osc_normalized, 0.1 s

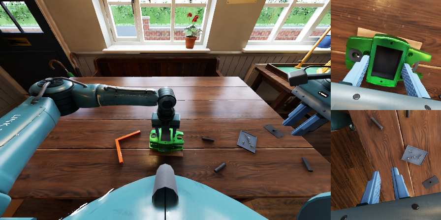R 300 -351 284, 0 0 -100, 100 -6 0, 22. L 412 -2 87, -1 0 -100, -5 -100 0, 62. Base. Head 0 43. Camera 112 0 522, 73 0 -68, 0 -100 0

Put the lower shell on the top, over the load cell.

[0.000, 0.000, 0.000, 0.000, 0.000, 0.000, 0.59, -0.012, 0.002, -0.008, 0.000, 0.000, 0.000, 0.05, 0.000, 0.000, 0.000, 0.000, 0.000]
